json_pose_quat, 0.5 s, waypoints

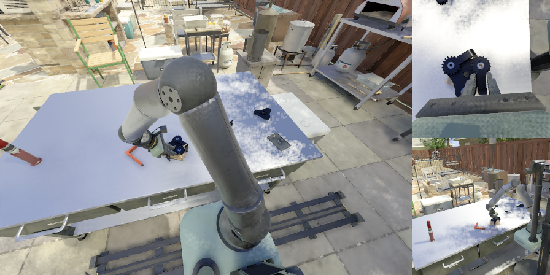R 402 209 80, 8 -53 -85, -99 -15 0, 25. Base. Head -13 52. Camera 6 132 651, 60 -14 -78, -23 -97 0
{"arm": {"position": [0.402, 0.209, 0.080], "rotation": [0.181, 0.731, -0.624, 0.209], "gripper": 0.025}, "base": [0.000, 0.000, 0.000], "head": [-0.234, 0.902]}

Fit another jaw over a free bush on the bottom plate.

{"arm": {"position": [0.402, 0.209, 0.079], "gripper": 0.010}}
